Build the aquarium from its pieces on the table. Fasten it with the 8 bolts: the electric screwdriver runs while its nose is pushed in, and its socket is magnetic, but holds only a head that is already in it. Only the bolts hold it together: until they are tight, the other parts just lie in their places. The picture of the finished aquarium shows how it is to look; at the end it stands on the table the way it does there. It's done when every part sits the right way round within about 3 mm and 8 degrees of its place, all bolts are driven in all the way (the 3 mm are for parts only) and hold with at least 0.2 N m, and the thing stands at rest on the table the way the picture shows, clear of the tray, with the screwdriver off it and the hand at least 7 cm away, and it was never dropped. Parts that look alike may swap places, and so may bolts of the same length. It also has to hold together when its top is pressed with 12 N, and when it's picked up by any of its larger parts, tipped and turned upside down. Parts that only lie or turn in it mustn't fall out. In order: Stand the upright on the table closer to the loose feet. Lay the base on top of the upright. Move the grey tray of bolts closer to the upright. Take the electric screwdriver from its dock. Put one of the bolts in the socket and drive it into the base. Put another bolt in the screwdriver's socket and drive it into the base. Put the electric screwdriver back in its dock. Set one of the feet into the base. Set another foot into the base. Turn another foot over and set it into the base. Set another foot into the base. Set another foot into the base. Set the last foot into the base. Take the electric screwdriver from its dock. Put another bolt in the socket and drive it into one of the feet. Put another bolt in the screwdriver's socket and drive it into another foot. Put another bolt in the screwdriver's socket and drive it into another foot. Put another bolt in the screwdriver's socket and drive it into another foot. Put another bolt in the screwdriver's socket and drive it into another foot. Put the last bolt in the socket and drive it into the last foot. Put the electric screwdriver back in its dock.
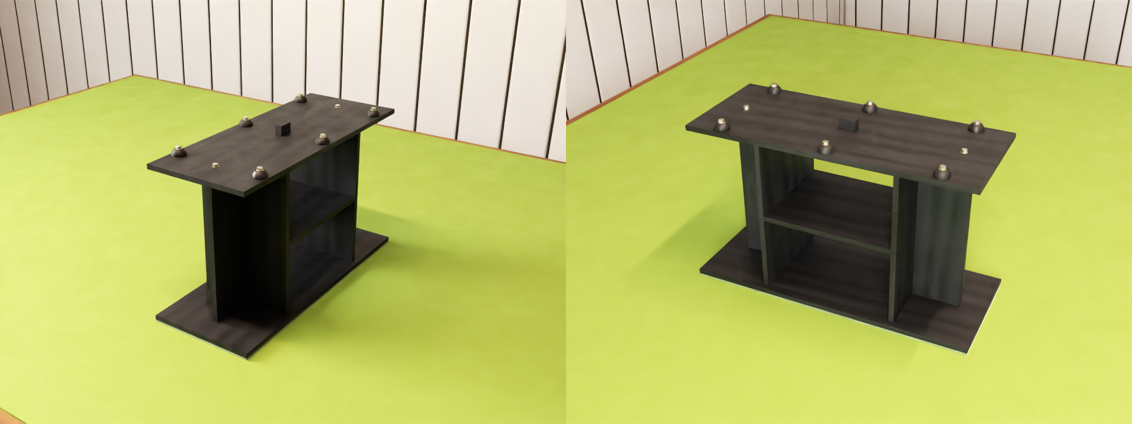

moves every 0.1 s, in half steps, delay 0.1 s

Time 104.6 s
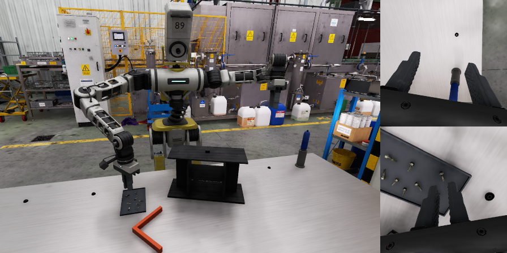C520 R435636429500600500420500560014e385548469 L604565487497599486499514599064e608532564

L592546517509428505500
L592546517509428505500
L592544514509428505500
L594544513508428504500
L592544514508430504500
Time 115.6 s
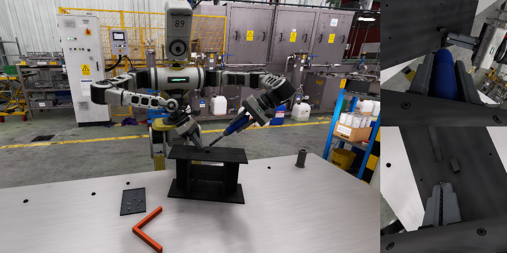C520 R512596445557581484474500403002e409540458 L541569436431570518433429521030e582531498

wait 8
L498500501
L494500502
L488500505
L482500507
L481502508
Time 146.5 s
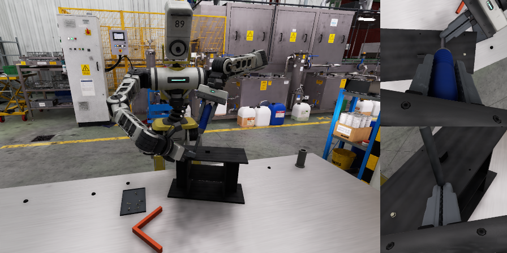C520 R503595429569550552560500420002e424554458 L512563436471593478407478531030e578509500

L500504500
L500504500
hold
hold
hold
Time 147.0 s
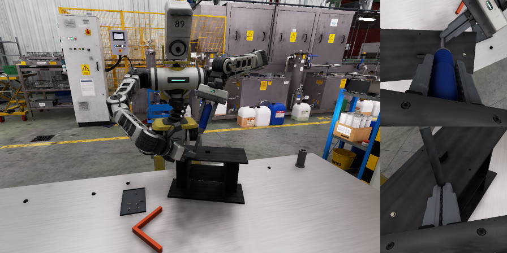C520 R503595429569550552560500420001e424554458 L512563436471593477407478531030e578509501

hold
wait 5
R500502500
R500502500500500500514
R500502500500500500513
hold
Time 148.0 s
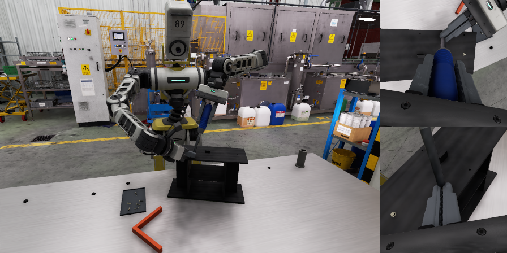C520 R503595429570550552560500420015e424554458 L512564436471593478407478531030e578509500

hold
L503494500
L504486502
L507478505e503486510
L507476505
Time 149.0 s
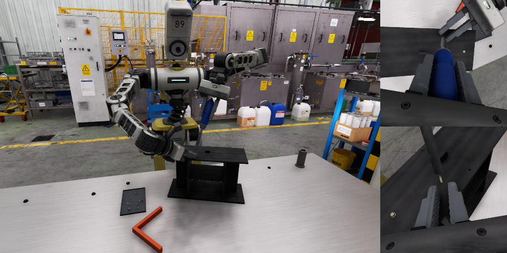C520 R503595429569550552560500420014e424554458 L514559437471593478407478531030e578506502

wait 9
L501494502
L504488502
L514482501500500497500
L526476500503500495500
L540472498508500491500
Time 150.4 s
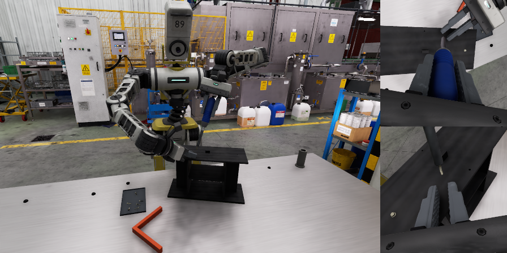C520 R503595429569550552560500420014e424554458 L517556437473594479407480531030e579505503

L552474493510500487500
L563482492513500484500
L572494490513500481500e489490496
L575510487515500480500
L571518488513500481500
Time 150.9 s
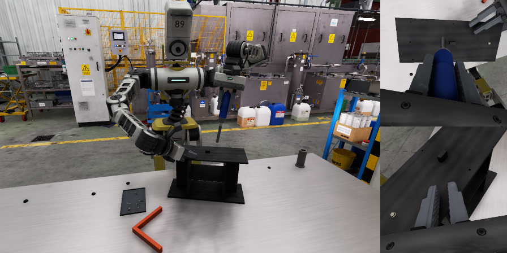C520 R503595429569550552560500420014e424554458 L535553435488599491405491529030e577504502

L559526490512500483500
L546526493508498485500
L533520496507500489500
L522512498505500493500
hold
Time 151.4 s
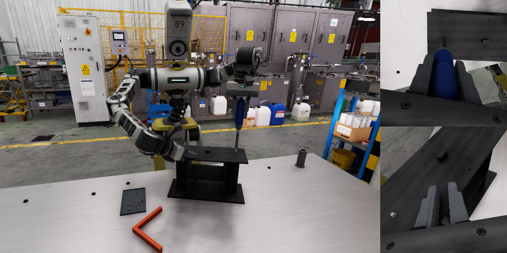C520 R503595429569550552560500420014e424554458 L547559433500600499404500528030e575506500

hold
hold
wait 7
L500500500
L501502502
L503506503
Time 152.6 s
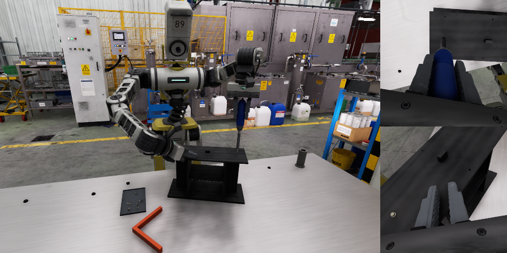C520 R503595429569550552560500420014e424554458 L547559433500600499404500528030e575506500

L504508505
L504508505
L501508504e504496505
L500506503
L500502500
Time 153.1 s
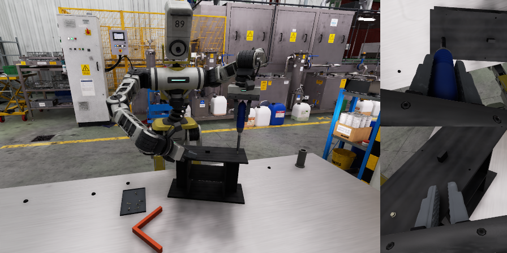C520 R503595429569550552560500420014e424554458 L547561434500600499404500528030e576506501

L502502499
hold
L500502500
L500504500
L501506502
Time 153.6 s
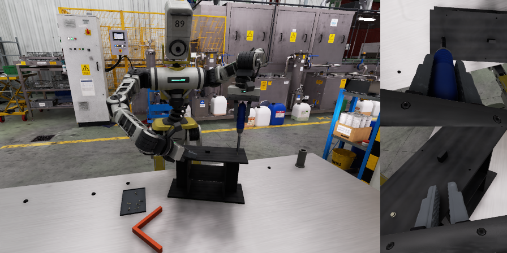C520 R503595429569550552560500420014e424554458 L547562434500600499404500528030e576507500

hold
L500504500
hold
hold
hold
L500500500
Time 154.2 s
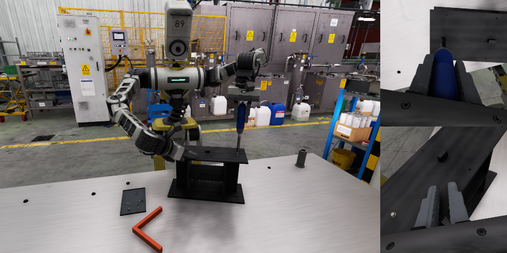C520 R503595429569550552560500420014e424554458 L547562434500600499404500528030e577507500

L500496503
hold
L500498500
L499502498
L499506498
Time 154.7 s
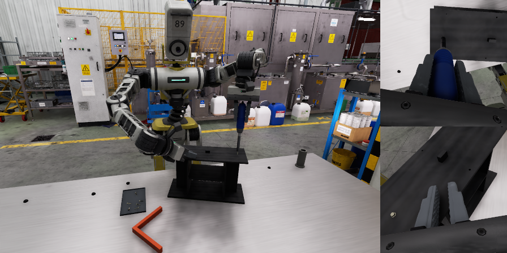C520 R503595429569550552560500420014e424554458 L547562434500600499404500528030e577507501

L500504500
hold
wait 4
R500504500 L500500500
R500506500 L500504500
L500508500
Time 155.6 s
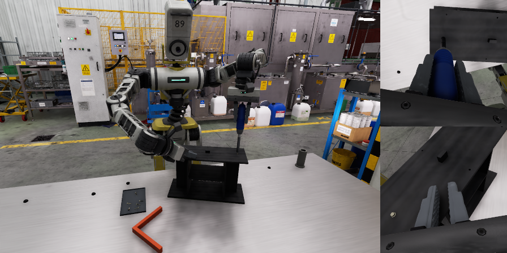C520 R503595429570550552560500420014e424554458 L547563434500600499404500528030e577507501

L500508500
L502508499
L500508500
L500512500
L500512500
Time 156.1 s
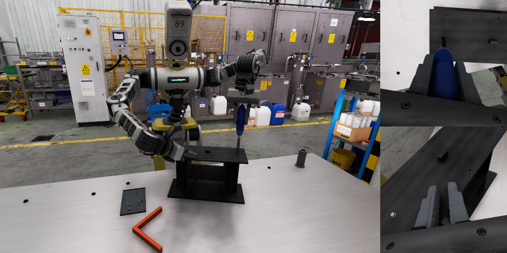C520 R503595429570550552560500420014e424554458 L547565434500600499404500528030e577508500

hold
L502510499
hold
L500510500
hold
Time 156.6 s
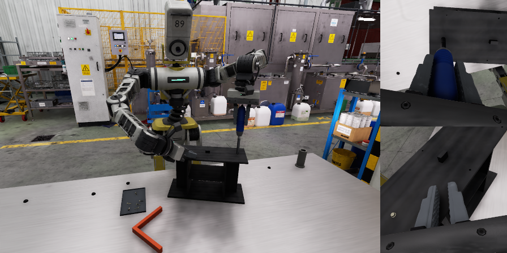C520 R503595429570549552560500420014e424554458 L547565434500600499404500528030e577508500

L500510500
hold
hold
L502510499
hold
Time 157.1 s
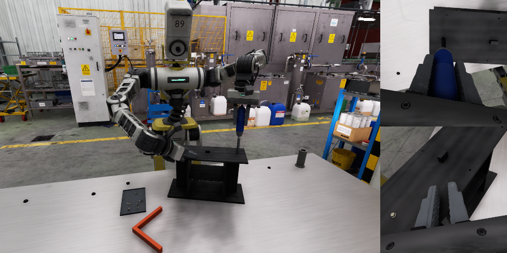C520 R503595429570549552560500420014e424554458 L547565434500600499404501528030e577508500

L502512499
hold
hold
hold
hold
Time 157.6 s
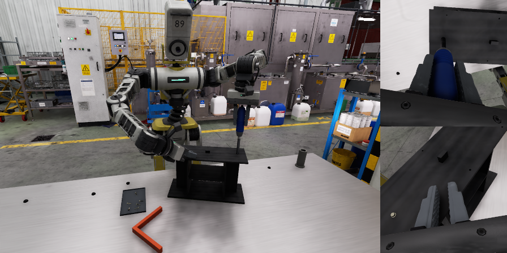C520 R503595429570550552560500420014e424554458 L547566434500600499404500528030e577509500

hold
L500512500
hold
hold
hold
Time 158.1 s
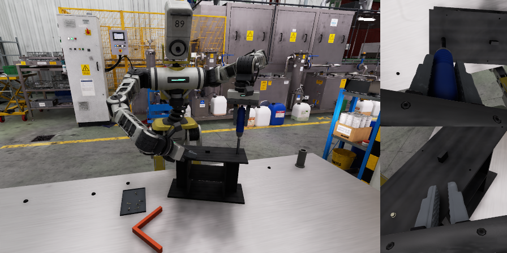C520 R503595429570550552560500420014e424554458 L547566434500600499404500528030e577509500

hold
hold
hold
L500512500
hold
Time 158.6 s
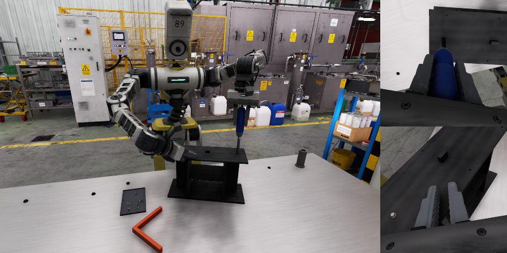C520 R503595429570550552560500420014e424554458 L547566434500600499404501528030e577509500

hold
hold
hold
hold
L502512499
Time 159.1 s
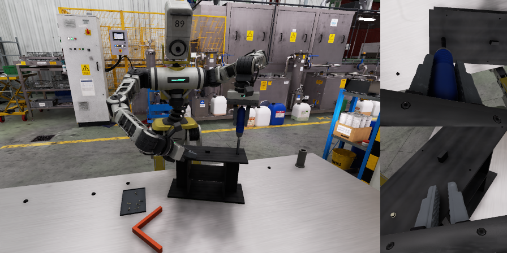C520 R503595429570550552560500420014e424554458 L547566434500600498404501528030e577509500

hold
hold
hold
hold
hold
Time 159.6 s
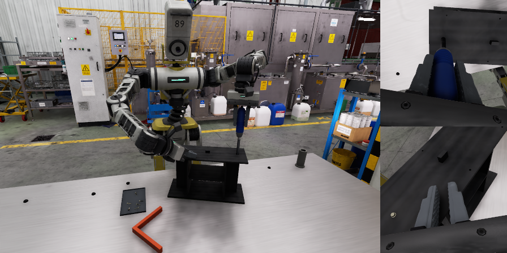C520 R503595429570550552560500420014e424554458 L547566434500600499404500528030e577509500

hold
hold
hold
hold
hold
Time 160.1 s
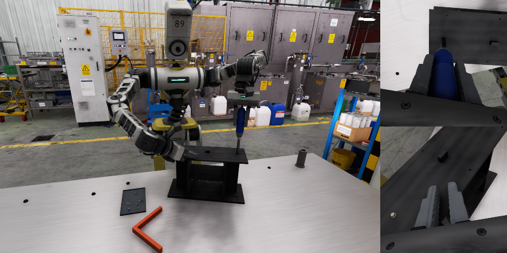C520 R503595429570550552560500420014e424554458 L547566434500600499404500528030e577509500

hold
L500504500
L500498500
hold
L502502499
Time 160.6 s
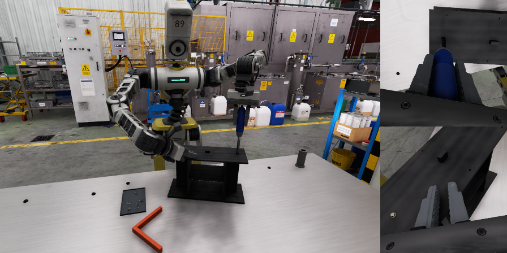C520 R503595429570549552560500420014e424554458 L547566434500600499404500528030e577509500

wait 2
L500502500
L500498500
L500492500
L500480500
L500464500e491482505
L500458500
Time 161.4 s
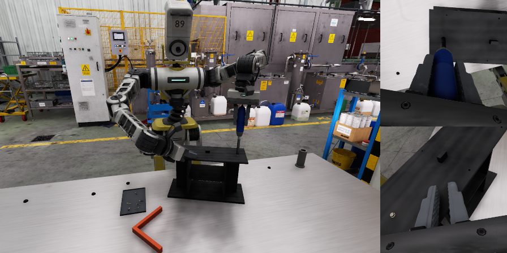C520 R503595429570549552560500420014e424554458 L547563434500600499404500528030e577507501

L500458500
L499464498
L500476500
L500486500
hold
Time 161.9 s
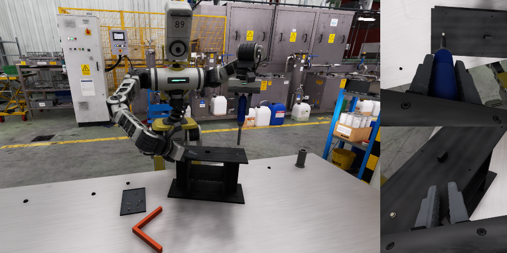C520 R503595429570549552560500420014e424555458 L547554434500600499404500528030e575504501

hold
hold
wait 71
R500500500 L507502502500498500500
R498494501 L518504509500496500500
R493482501496498501500 L534508519500492500500
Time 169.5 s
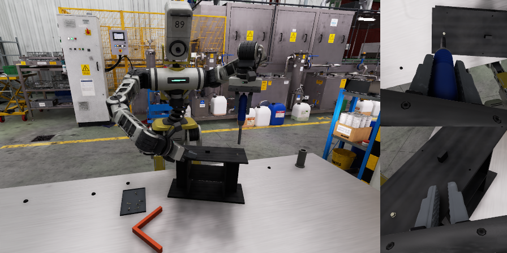C520 R503595429569550552560500420014e423554458 L549555435500600499404500527030e577505502

R484472500490494501500 L546510527500486500500e536498530
R467468501480488501500 L561514535500482500500
R450466503471480503518 L574518542500478500500
R430476504461470504500 L582520549501476502500
R417490504454460504500 L586520550501476502500e548512561
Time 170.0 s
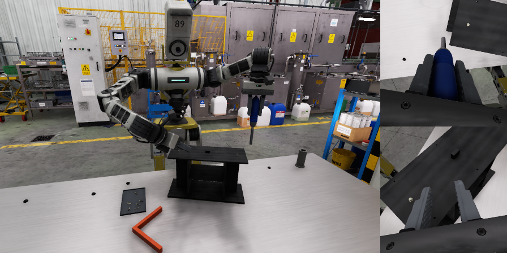C520 R492588430560563549572484432032e413547458 L567559445500600499400500509030e590507514

R406510506451452507500e447468508 L589522551502474499500
R402528504450444508500 L588522552502474499500
R399544504454440510500 L588522552500474500500
R400556502459438510500 L590524552500474500500
R403560503463434512500e462496514 L589520551500474500500
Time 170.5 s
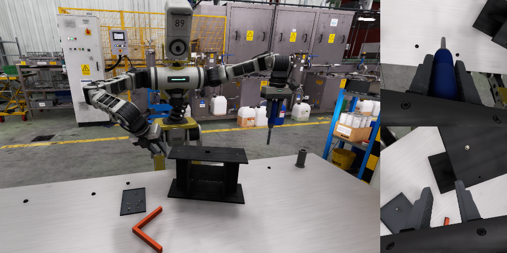C520 R465596430530587539595472489032e399542461 L592566460500600499401500484030e602512532

R403562503467432514500 L588520549502474499500e519526551
R402560501474432516500 L588520549502476499500
R402560501478430518500 L588520549500476500500
R400562502484428521500 L589524551500474500500
R402560501488428523500 L589522551500474500500
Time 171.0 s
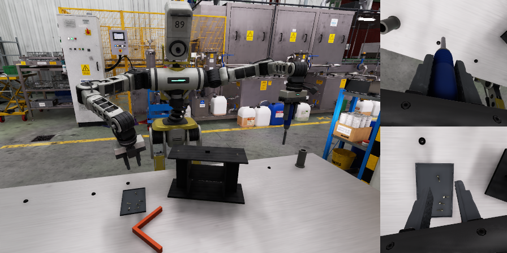C520 R437613431493597525582491556032e390543465 L616572474500600499408499461030e606521546

R402560501495430525500e483504511 L588520549502474499500
R400558502499430527500 L588522549502474499500
R403556503503432529500 L585522549499476498500
R409554503507436530500 L581522547499478498500
R423544501510446528500 L569516539500480500500
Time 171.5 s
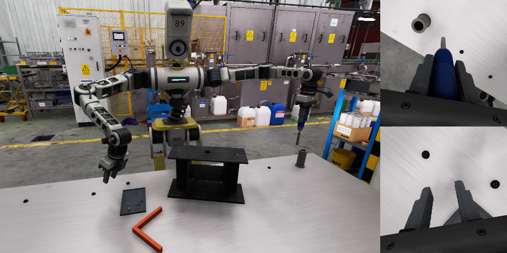C520 R410629431457590509530505595032e386546468 L640579487500600499420500440030e608526552

R436534501512458524500 L557512531502482499500
R454524502510470518500 L541508521500488497500
R472516500505480512500 L527506514500492500500
R484508500502490506500 L515502508500496500500
hold
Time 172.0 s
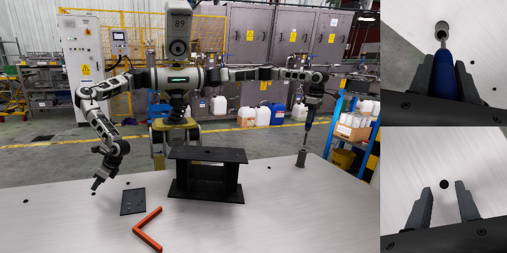C520 R399635432443582502504500600032e386548469 L651582493500600499427500432030e608527552

hold
R500500500500500500500
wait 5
L500502500
L498506501
L500514503
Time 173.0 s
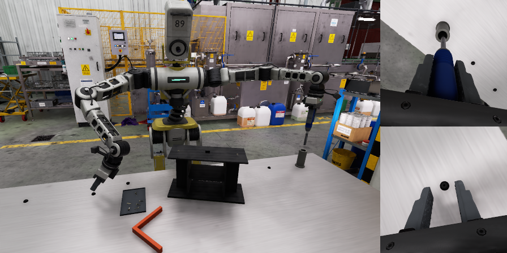C520 R399635431443582502503500600032e386548469 L651582493501600499427500432030e608527552

L500522503e501516504
Re503494495 L500532503
L500540503
L500544500
L500548500
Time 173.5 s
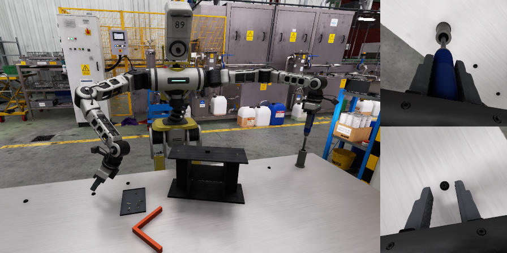C520 R399635431443582502503500600032e386547468 L651591494501600500427500432030e608531552

L500550500
L500550500
L499546498
L499542498e500502487
L500536500
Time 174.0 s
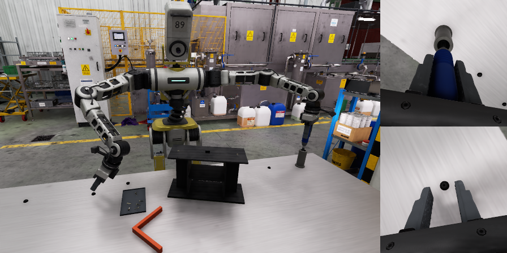C520 R399635432443582502504500600032e387547468 L651605493501600499427500432030e608533550

L500528503
L498520501
L499512498
R500500500 L498506501
L498504501
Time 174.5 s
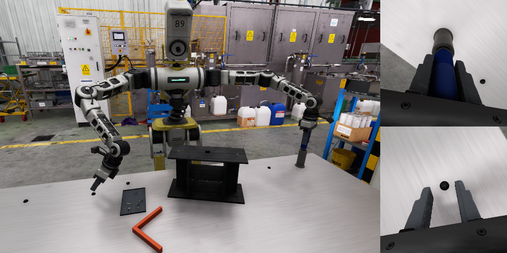C520 R399635431443582502503500600032e387547468 L651611493501600499427500432030e608534548

hold
L497502503501500502523
L497502503
hold
hold
hold
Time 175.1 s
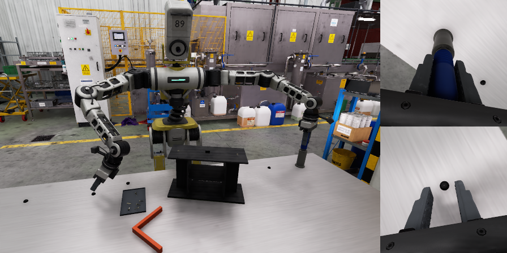C520 R399635432443582502503500600032e387547468 L651612493501600499427500432053e608534548

hold
hold
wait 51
R497504500 L500496500
R492510499500500500496 L500490500
R487516500 L500480500
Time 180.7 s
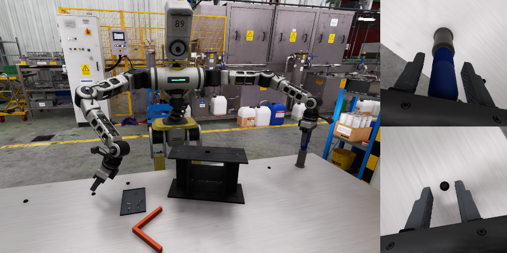C520 R398636431443582502504500600028e387547468 L651611494501600500427500432053e608534548

R484520500 L500472500
R484522500 L500462497
R487522500 L500456497
R492520499 L500454500
R496514498 L498454501
